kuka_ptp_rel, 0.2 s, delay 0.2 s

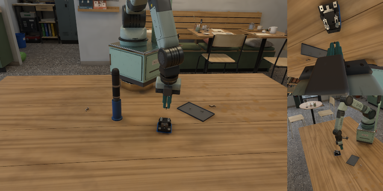R joints -49 51 12 108 -8 32 33, 205 341 81, -17 -9 -98, 51 -86 0, 6. Camera 868 742 508, -70 -55 -45, -63 77 3

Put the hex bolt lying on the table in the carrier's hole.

PTP_REL {A1 -6.18, A2 0.46, A3 -6.95, A4 2.21, A5 -1.57, A6 -8.74, A7 3.23}
GRIP(0.2)
